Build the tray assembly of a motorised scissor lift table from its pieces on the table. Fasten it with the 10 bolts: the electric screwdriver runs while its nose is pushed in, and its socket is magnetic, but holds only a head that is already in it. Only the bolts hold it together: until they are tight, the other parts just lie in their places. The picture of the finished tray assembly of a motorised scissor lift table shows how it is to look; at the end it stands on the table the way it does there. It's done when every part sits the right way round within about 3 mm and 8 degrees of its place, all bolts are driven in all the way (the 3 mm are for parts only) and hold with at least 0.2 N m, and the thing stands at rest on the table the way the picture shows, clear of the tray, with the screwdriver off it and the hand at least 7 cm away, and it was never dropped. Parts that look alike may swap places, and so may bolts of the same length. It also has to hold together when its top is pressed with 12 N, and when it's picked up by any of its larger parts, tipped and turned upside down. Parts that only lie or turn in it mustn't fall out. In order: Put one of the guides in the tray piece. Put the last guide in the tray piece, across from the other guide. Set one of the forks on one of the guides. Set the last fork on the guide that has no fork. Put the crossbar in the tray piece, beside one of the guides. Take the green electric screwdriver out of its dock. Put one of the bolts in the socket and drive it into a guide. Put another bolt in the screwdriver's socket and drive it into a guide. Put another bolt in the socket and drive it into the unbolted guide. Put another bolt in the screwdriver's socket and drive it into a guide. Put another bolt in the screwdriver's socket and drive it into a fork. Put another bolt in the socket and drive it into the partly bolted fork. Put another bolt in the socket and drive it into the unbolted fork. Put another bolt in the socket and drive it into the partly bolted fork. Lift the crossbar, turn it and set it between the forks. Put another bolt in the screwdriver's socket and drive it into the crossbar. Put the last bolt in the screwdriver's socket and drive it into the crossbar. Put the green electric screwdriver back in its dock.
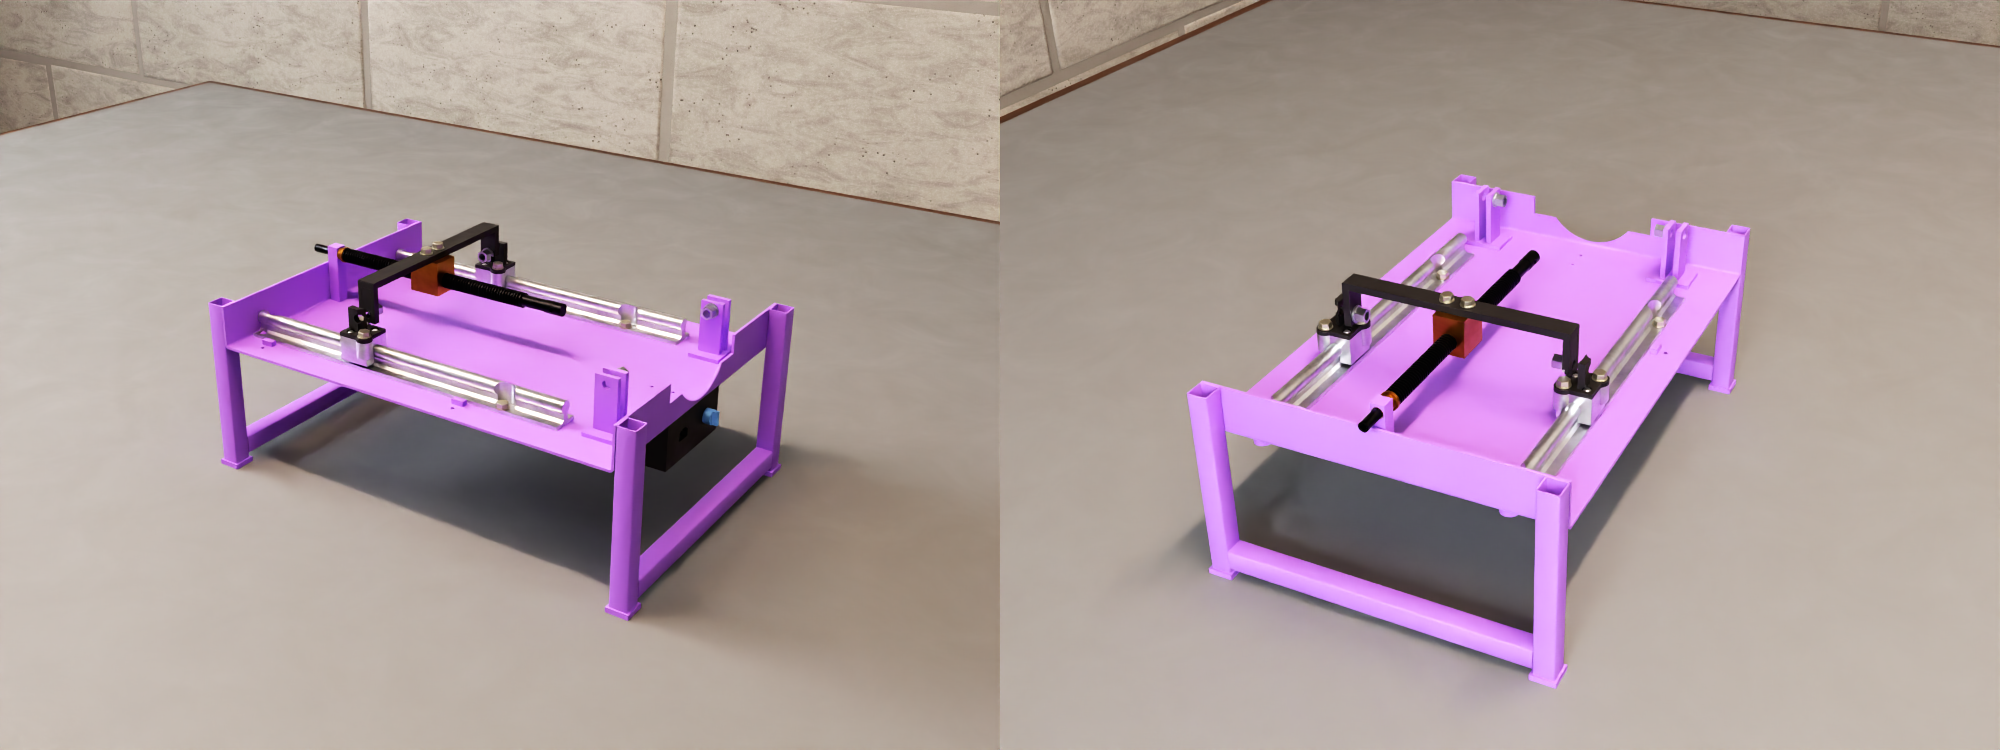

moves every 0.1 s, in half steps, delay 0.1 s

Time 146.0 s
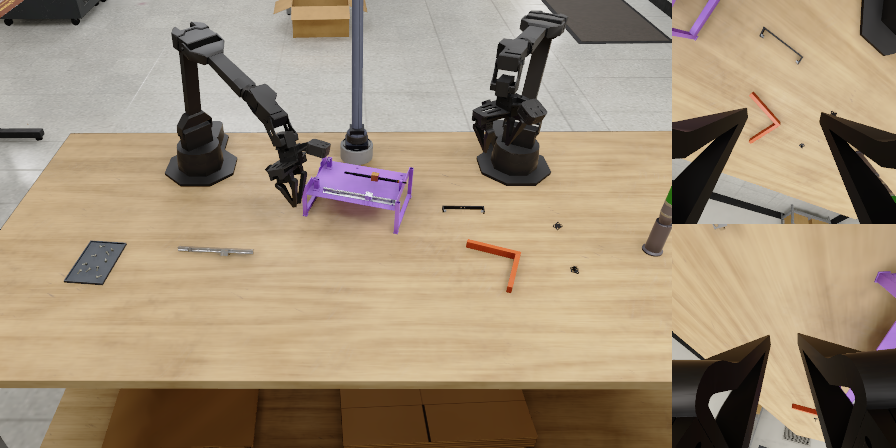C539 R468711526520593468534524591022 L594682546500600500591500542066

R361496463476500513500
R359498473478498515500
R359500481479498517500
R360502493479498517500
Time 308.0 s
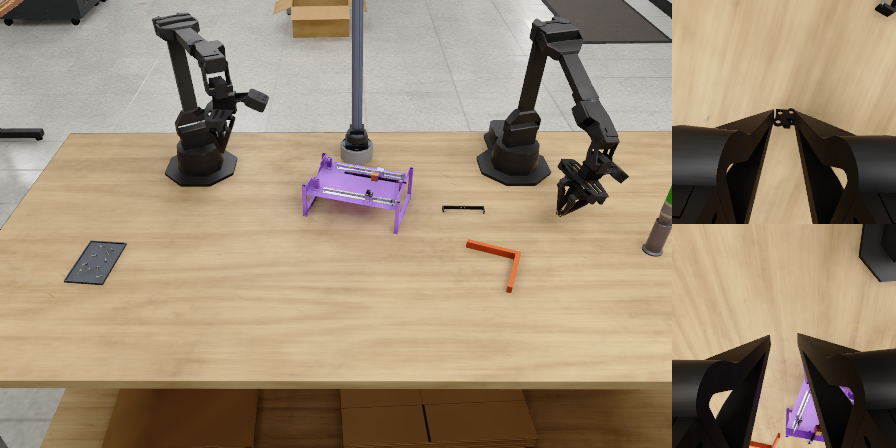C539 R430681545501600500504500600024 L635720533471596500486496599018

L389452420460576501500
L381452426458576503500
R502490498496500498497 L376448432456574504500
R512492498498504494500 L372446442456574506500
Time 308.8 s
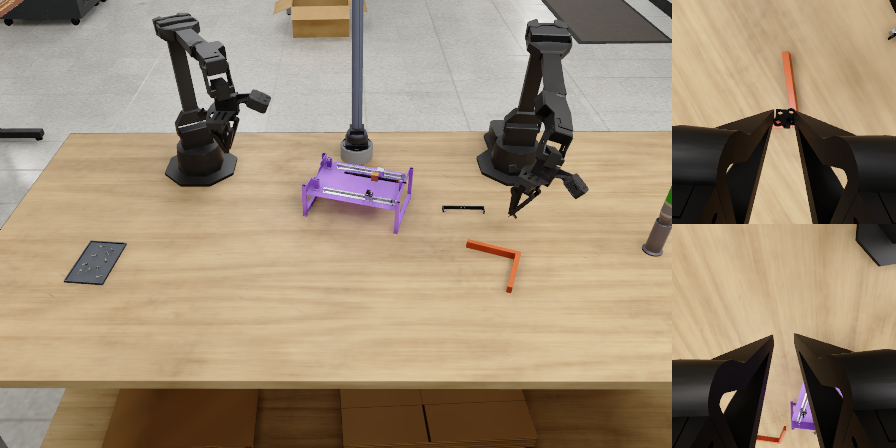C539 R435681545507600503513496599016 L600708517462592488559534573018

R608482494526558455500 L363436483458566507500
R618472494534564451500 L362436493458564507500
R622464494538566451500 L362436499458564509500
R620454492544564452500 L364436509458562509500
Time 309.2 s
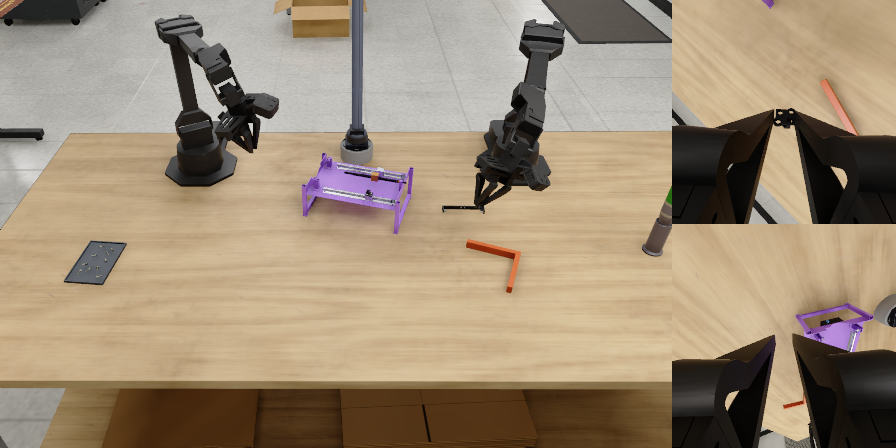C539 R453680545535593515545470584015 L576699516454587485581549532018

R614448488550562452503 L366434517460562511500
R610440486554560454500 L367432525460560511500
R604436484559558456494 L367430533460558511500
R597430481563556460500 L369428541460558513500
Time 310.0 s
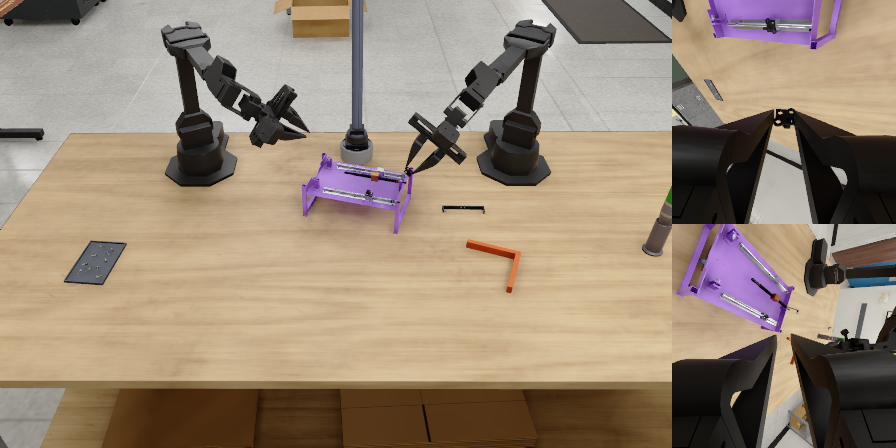C539 R484665541580552529554416503012 L536682529436576489571554455018

R570446488547526474500 L386426572463552517500
R572466500533516481500 L398430570465546517500
R570486510522510487500 L414436565469540517500
R565498514 L432444552474532515500
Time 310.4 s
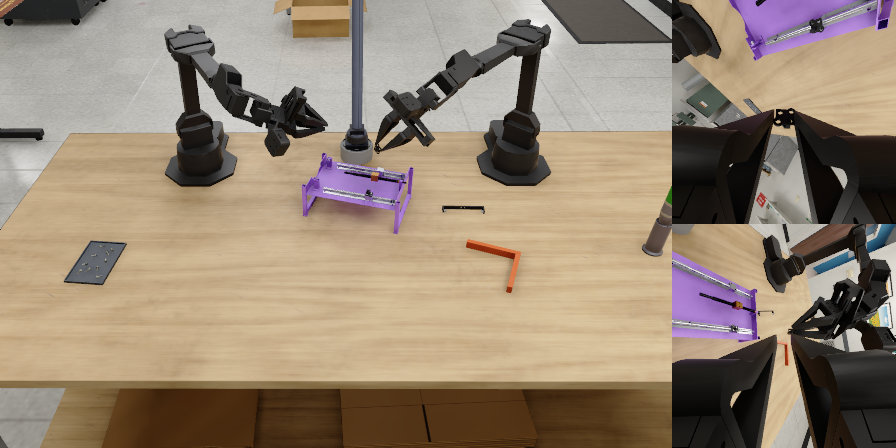C539 R494661540588538530545414477012 L520674541428570494551547428018

R555502514 L447454540480524513500
R538498509 L465464525486514510500
L478470513492508508500
R508482500496502494500 L490472504
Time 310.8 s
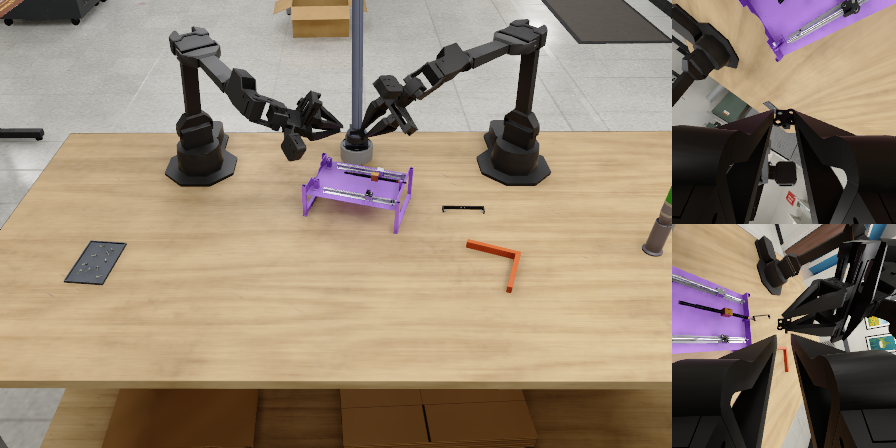C539 R501664542588536530544414475012 L514671546425566497541543420018

R502472500 L500472502496500506500
R500470500 L502474502
R498470502494500494500
hold
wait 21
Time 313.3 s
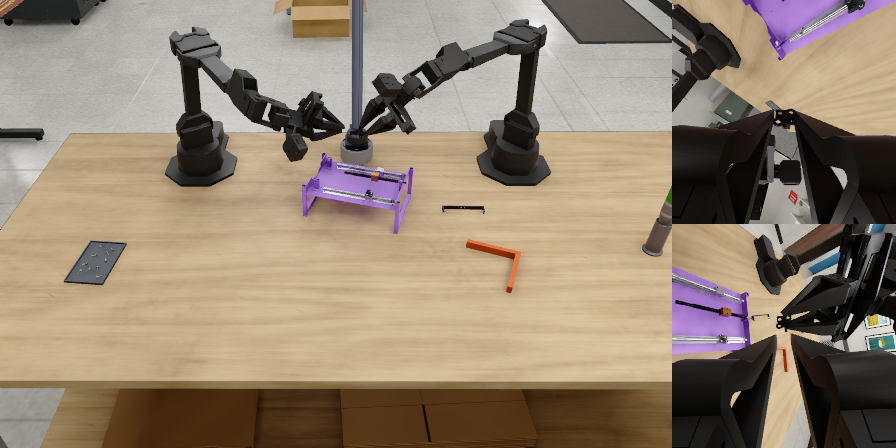C539 R501663542588536530544414475012 L514670546425566497541543420018

L502474502
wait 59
R508480504496500496500
R524490505494498500500
R538498507
R548504510494498502500
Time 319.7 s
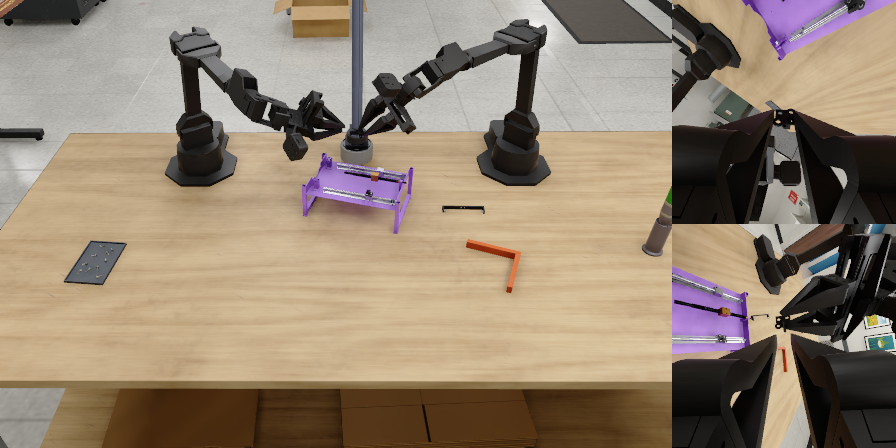C539 R502663542588537529544414476012 L514670546425566497541543420018

R548502510496498502500
R542498509
R532494505
hold
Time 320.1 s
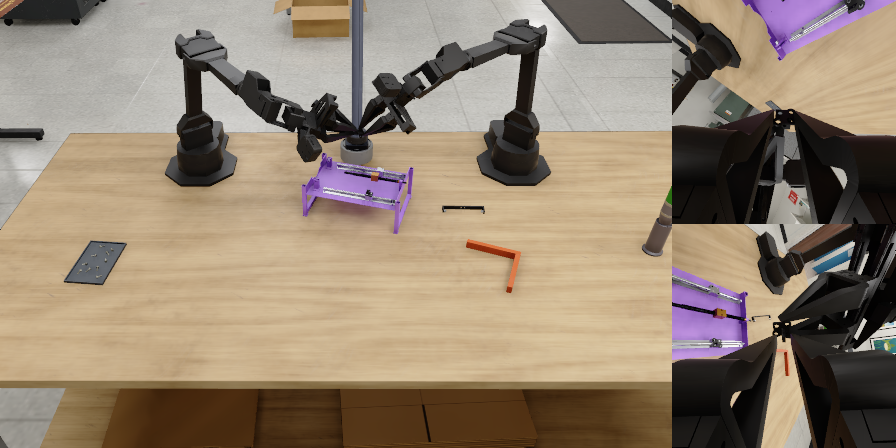C539 R509666544587539531547415476012 L514670546425566497541543420018

R508482502
R500476500496500494500
R498474500
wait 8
R496474500496502494487
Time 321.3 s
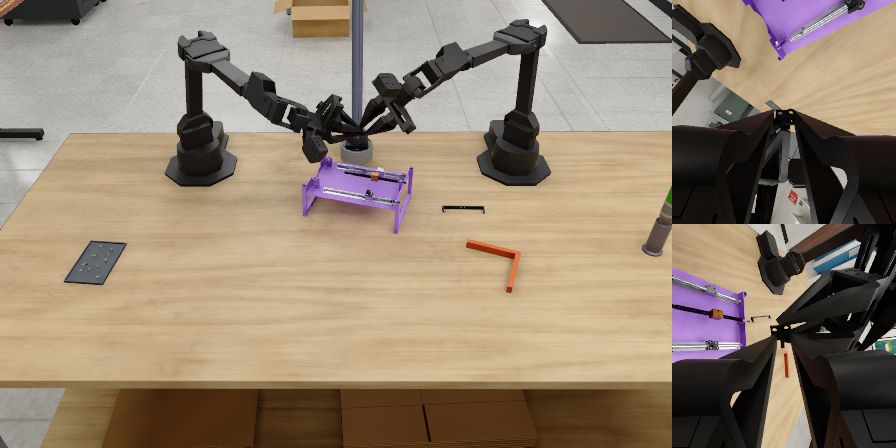C539 R511667544587539531547415477012 L514670546425566497541543420018

hold
hold
hold
hold
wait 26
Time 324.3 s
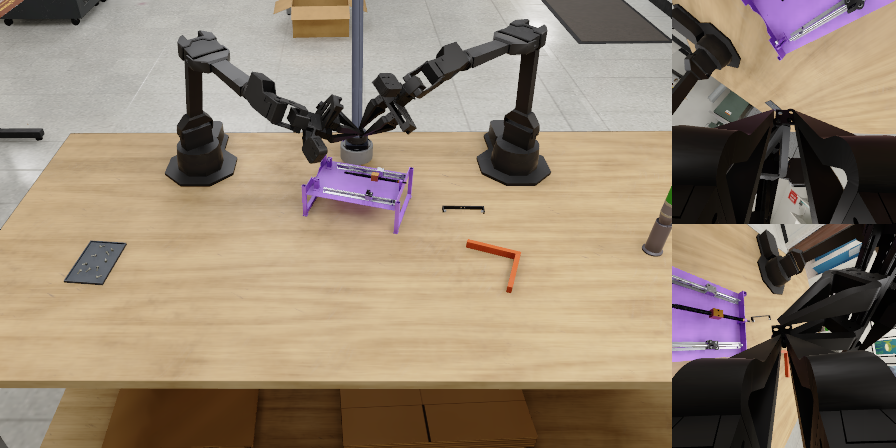C539 R511667544587539530547415477003 L514670546425566497541543420018

hold
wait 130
L502476502496500506515
L502476502496500506513
hold
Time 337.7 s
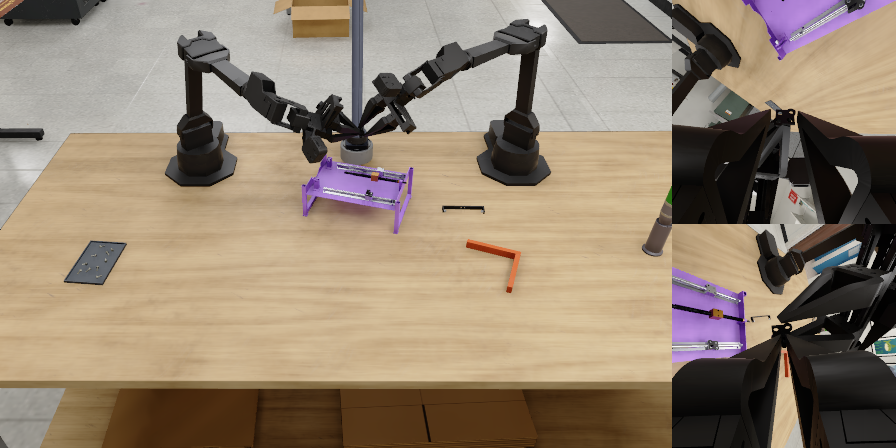C539 R511667544587539530547415477003 L514670546425566497541543419028

R498474502
L506472502
L518460501
L536446503
R498474502496500494500 L554430506496500504500
L568428508494500502496
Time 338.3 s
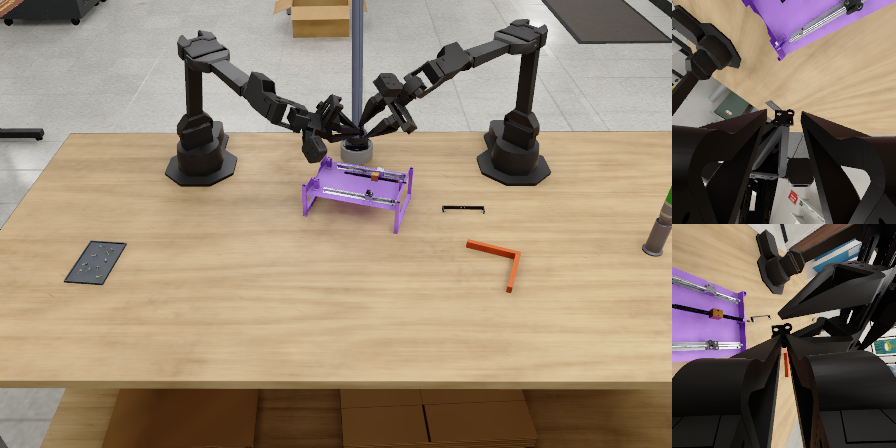C539 R511667544587539530547415476003 L516669546425566498541543420031

L578450509490504496500
R500478504494498496500 L586484507484506489496
R508492510488494500500 L590524503479510479500
R517508521480488507500 L592554501479512473497
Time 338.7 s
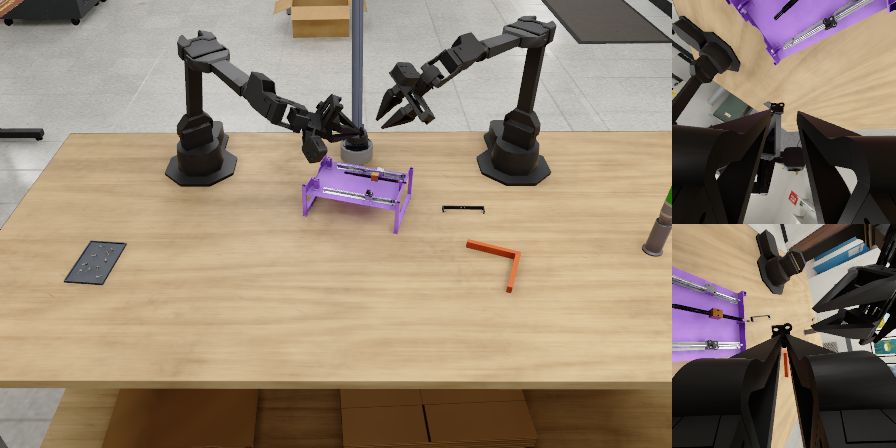C539 R511667544587539530547415477003 L526665546427569497541540418023

R527526539470480513500 L594574503479516469500
R534542555461470517500 L598582505479518467496
R536556569449462522500 L602582508481520465500
R537564575439454526500 L604580512483522465500
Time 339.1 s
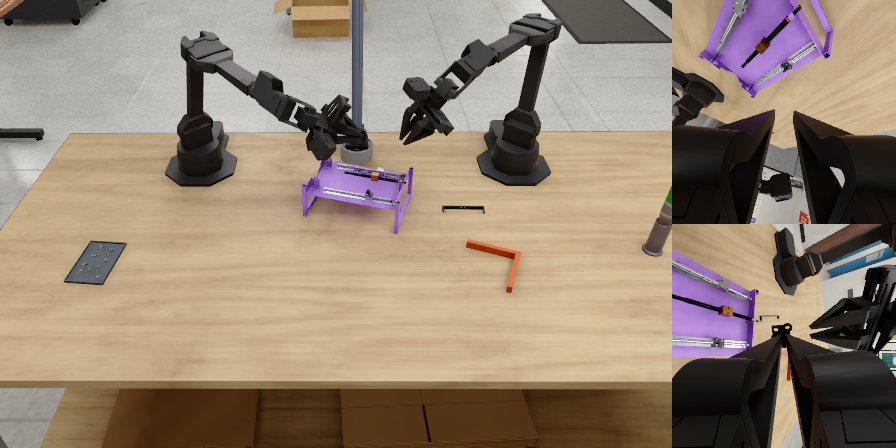C539 R514674550579551533556417496003 L542681546443582495538522410016

R537566575431450526500 L607578516485524465500
R536562571427448527500 L607576520485526465500
R536556563427446525500 L609574526489526466500
R534546555427446523500 L609570532491528466500
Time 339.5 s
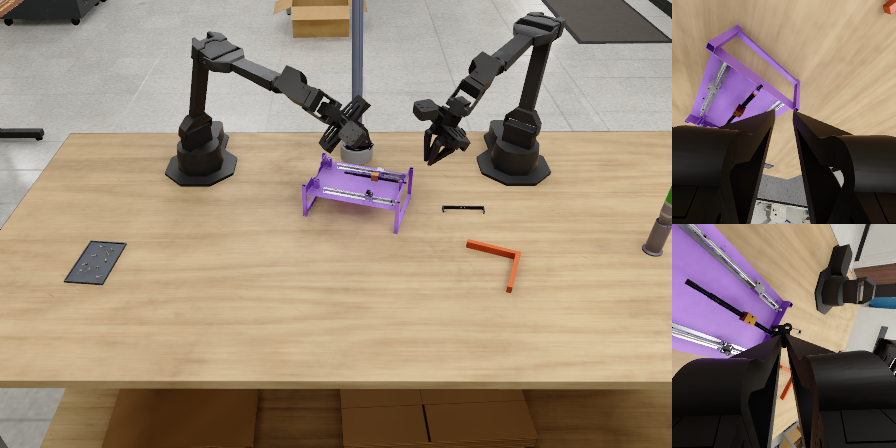C539 R519687562559575530563434540003 L558696549461592496528508404016

R532536547427444521500 L611568538493530466500
R531528543429444516500 L613566540495530466500
R529518539432448514500 L610562544497532468500
R527514535438452512500 L604558542499530472500
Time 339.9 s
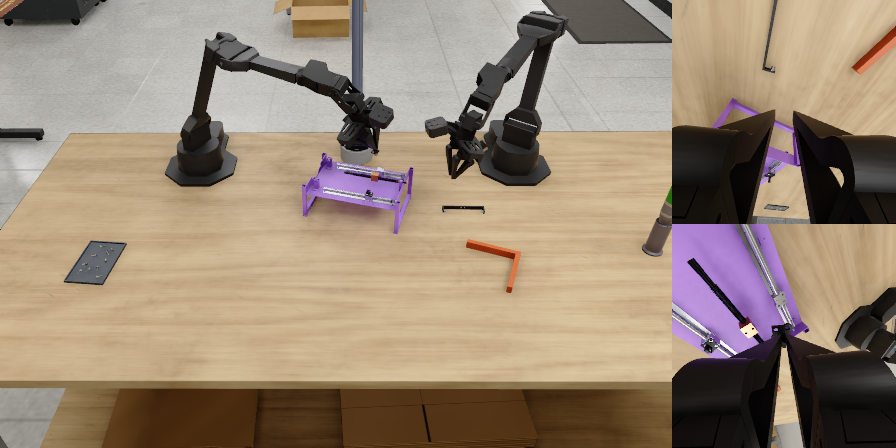C539 R524696571542590514551465579003 L576710555479598500512502401016

R525518527448462510500 L587552537499526476500
R521528519458470507500 L569552530499520482500
R516536509472482503500 L547558518500514486500
R510544502 L530564511500508490500
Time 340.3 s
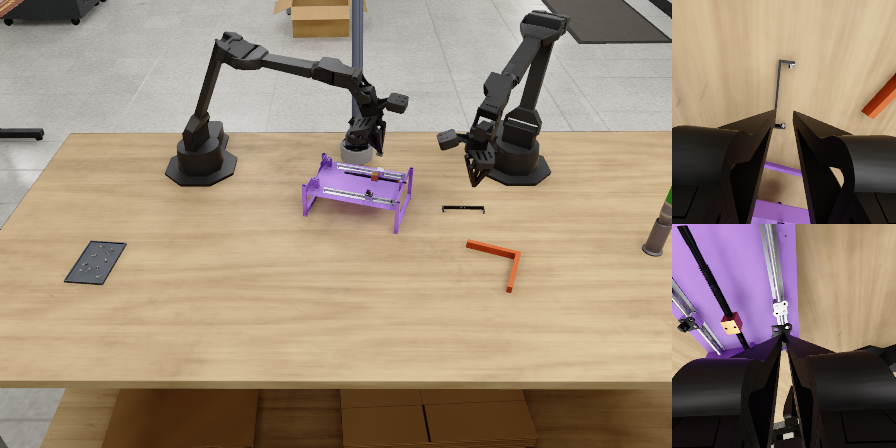C539 R527701576534594497533491594003 L590720561493600503497503400016

R504542496 L516560505
R502534494 L508548502
R502518496 L502528500
R502502496 L500512498
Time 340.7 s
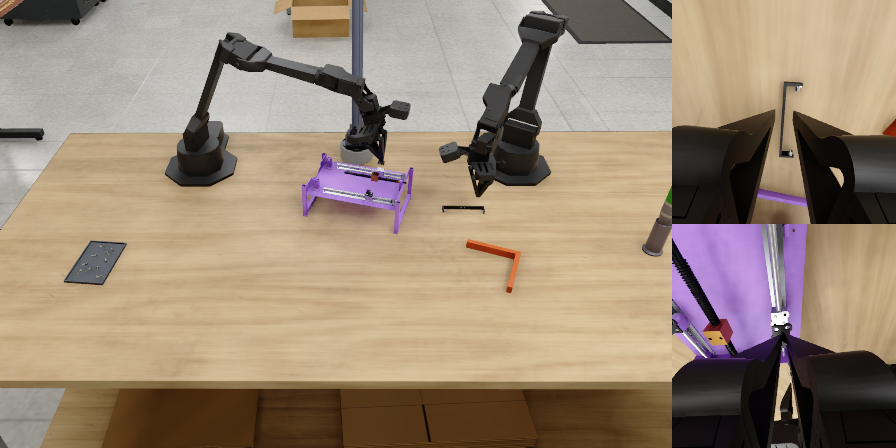C539 R528709576533594494531495595003 L592729563497600504495504400016

R504486496498500496500 L498500496498500502500
R504476496498500494500 L496494494
R504474496
hold
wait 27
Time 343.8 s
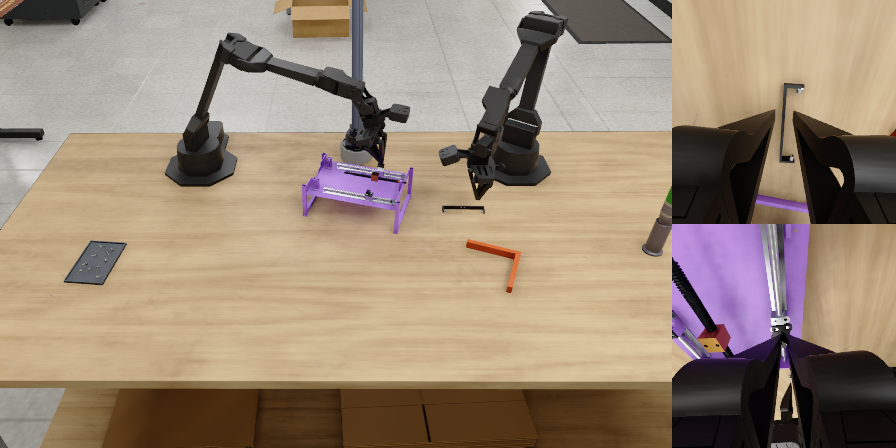C539 R528710576533594494531495595003 L592730563497600504495504400016

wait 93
R504476496
R504488496498500496500
R502500494500500498500
R502506494
hold
R502492496500500496500
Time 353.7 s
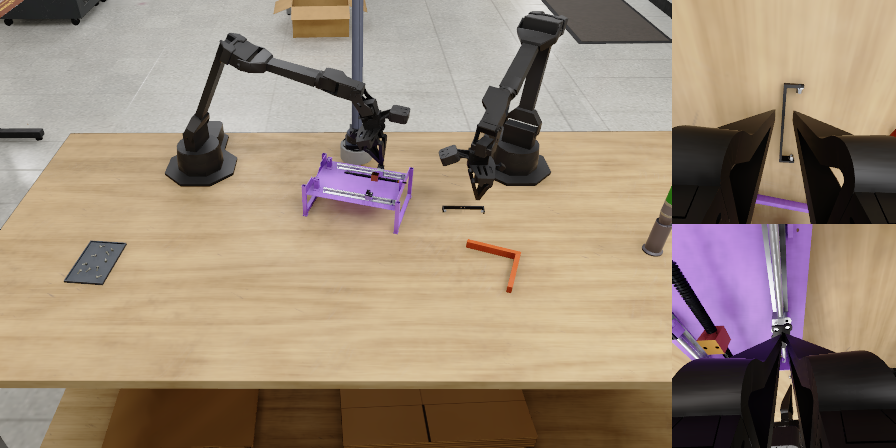C539 R527711576533594494531495595003 L592730563497600504495504400016

R506476498498500494500
R506472500
hold
hold
R506472500
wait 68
R506472500500498492500
hold
hold
R504472496498502494500
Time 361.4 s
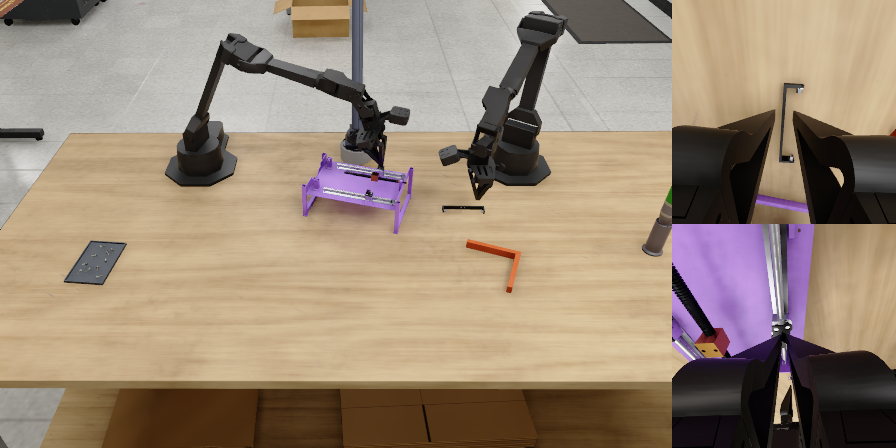C539 R528711576533594495530495595003 L592730563497600504495504400016

R504472496498502494500
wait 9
R504478498
R504486498498500496500
R504490498
R504492498500498498500
R504494498
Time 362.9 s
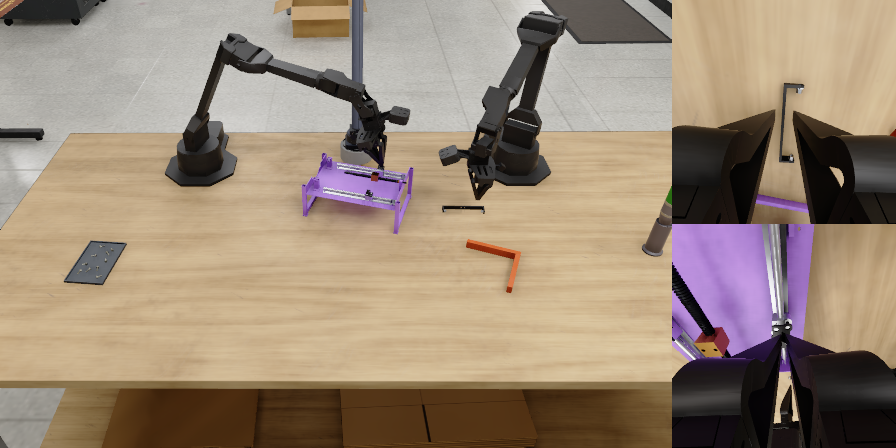C539 R528711576533594494531495595003 L592730563497600504495504400016

R504496498
R504494498500500498500
R502496498500500500500
R502498498
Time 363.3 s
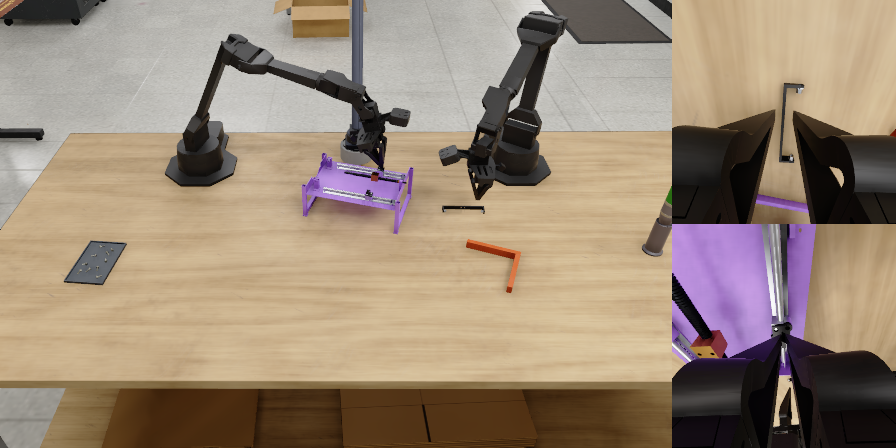C539 R528712576532594495530495595003 L592730563497600504495504400016

hold
hold
hold
hold
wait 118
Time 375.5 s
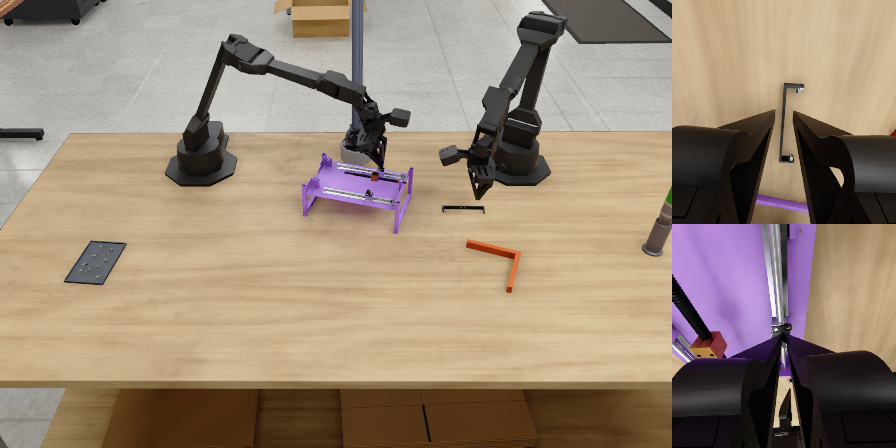C539 R528713576532595495530495595003 L592730563497600504495504400016

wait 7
R502492498
R504482498498500496500
R506474498498500494514 L496492494
R506472498498500494510
hold
hold
R504466498498500492500 L496496494
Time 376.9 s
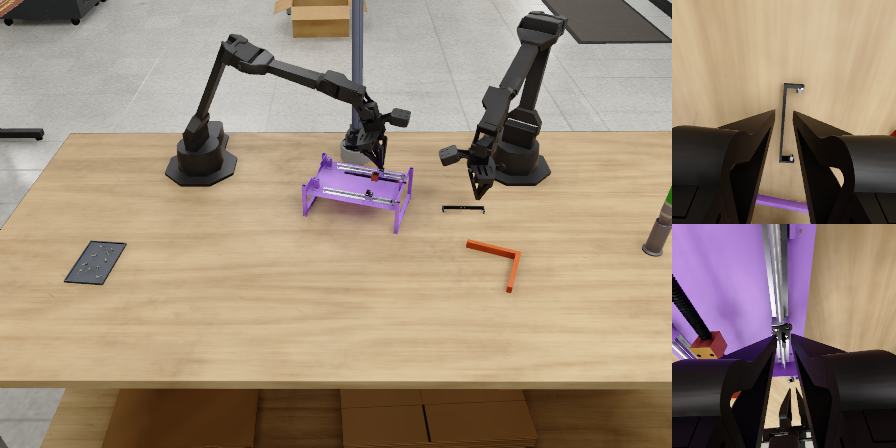C539 R528713576532595495530495595013 L592730563497600504495504400016

R500448496 L498512498
R496426496498502490500 L500526500498500500500
R486402498 L500538502
R482382495498508486505 L500538500
R474376487499520484500 L500534498
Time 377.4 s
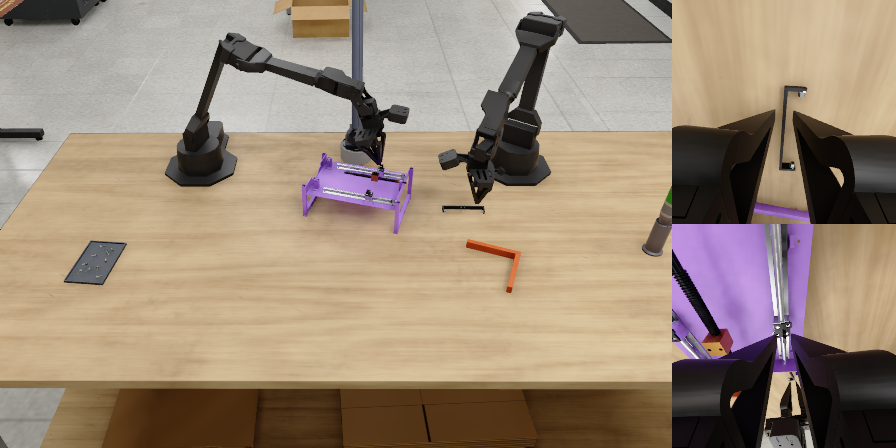C539 R526709576531595495530495595013 L593733563497600504496503400016

R469376475503534482500 L500528498
R463372459507552478500 L500518498498500500500
R456366447511566474500
R448358442513576468500 L498498496
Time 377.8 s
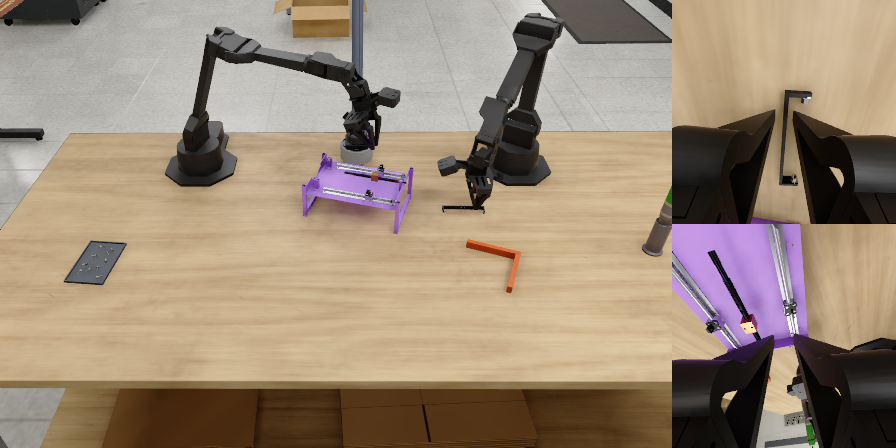C539 R521693572537593491553487584018 L593738563497600503496503400016

R440356442515580465504 L496494494496500502500
R434358446517582463500
R428364450517580461500 L496492492
R424368455519580459500 L496492494
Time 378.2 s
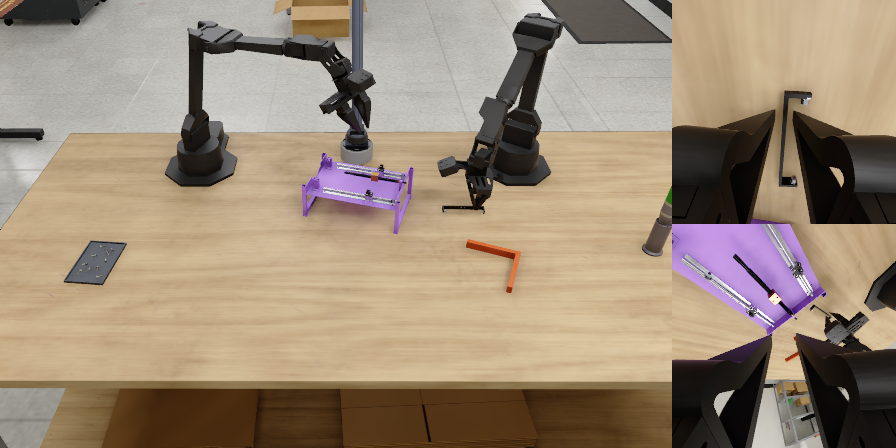C539 R512675563545587481581468548022 L593738563497600503496503400016

R423370459519578459500
R421372463519576457500
R421380467519570457500
R423394475517562461500
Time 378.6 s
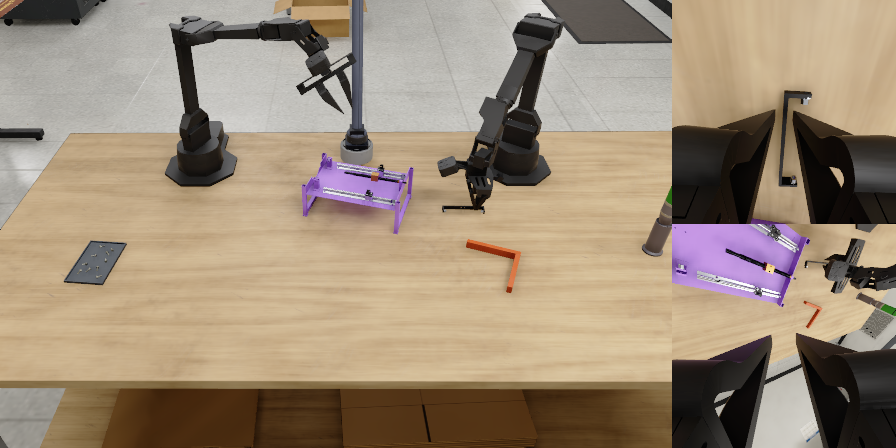C539 R501658556552580470584447504022 L593738563497600503496503400016

R433408478513550466500
R447426486509538474500
R460442493505526480500
R472458499502516486500
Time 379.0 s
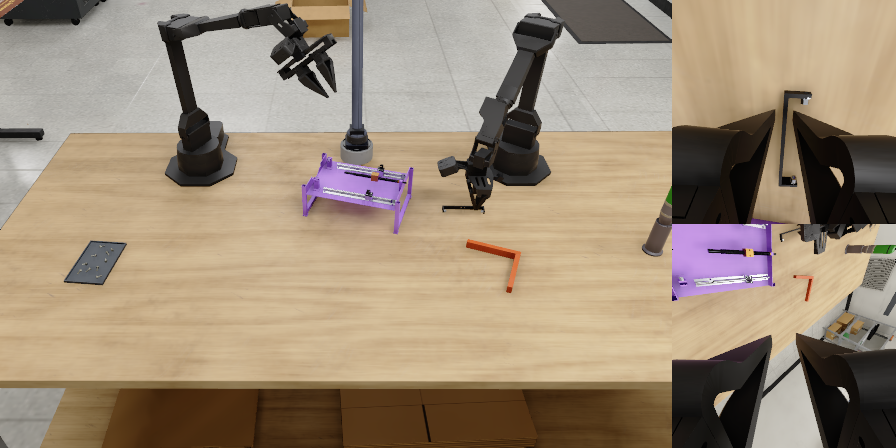C539 R493649552555575463574436479022 L593738563497600503496503400016

R482468501
R490476502498502494500
R496480500
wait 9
L496492494498500502484
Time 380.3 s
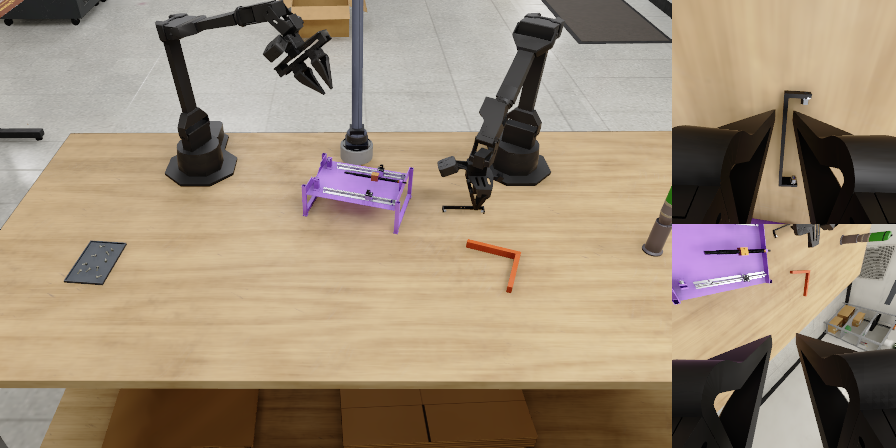C539 R492647552555574462572435476022 L593738563497600503496503400016

hold
hold
hold
hold
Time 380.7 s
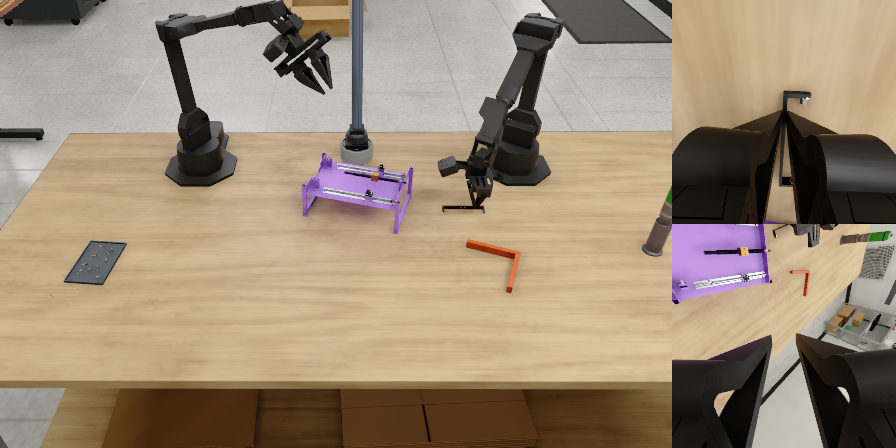C539 R492647552555574462572435476022 L593738563497600503496503400002

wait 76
L496488492
L494472492496500502500
L492450490496500504500
L488424486494498506500
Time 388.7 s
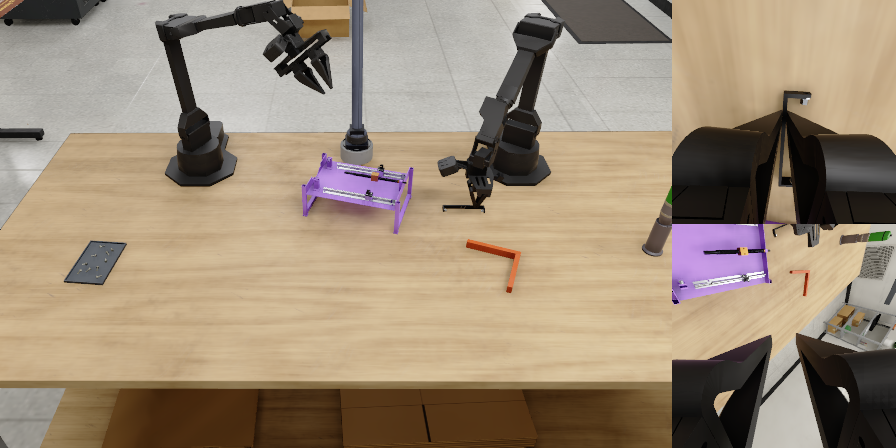C539 R492647552555574462572434476022 L593736563498600504496504400002

L479410485494496508500
L465410481496492512500
L447416476499486516500
L423428471503478522500
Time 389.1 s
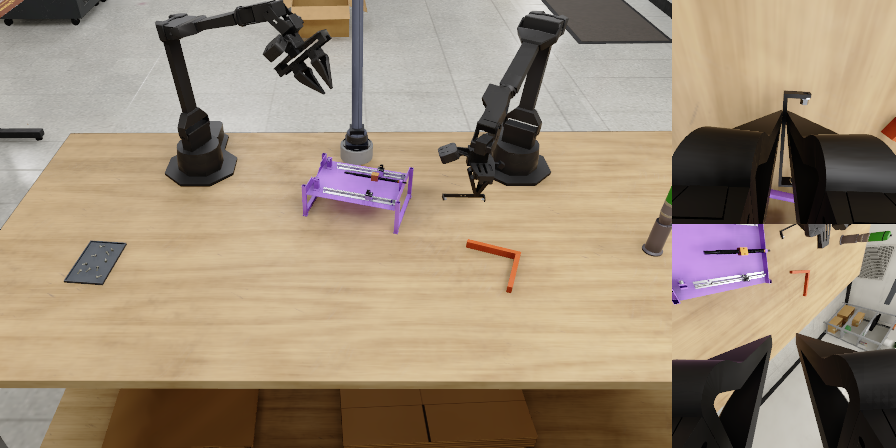C539 R492647552555574462572434476022 L589725561494600504499504400002

L403434465505472526500
L387436462507470530500
L379432460509470534500
L375426460511470536500
